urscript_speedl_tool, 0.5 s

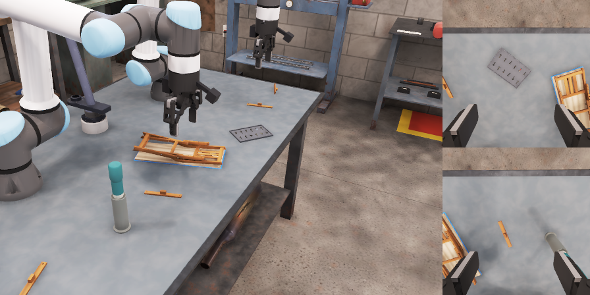R -81 480 931, -2 100 0, -46 -1 -89, 84. L 163 460 1389, 0 100 0, -45 0 -89, 85. Camera 772, 2 51 86, 100 -3 0

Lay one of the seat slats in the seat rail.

speedl(in_tool([-0.077, -0.031, 0.144, 0.01, 0.01, 0.74]), a=5) # right
rq_move(170) # right
speedl(in_tool([0.000, 0.000, 0.000, 0.00, 0.00, 0.00]), a=5) # left
rq_move(0) # left
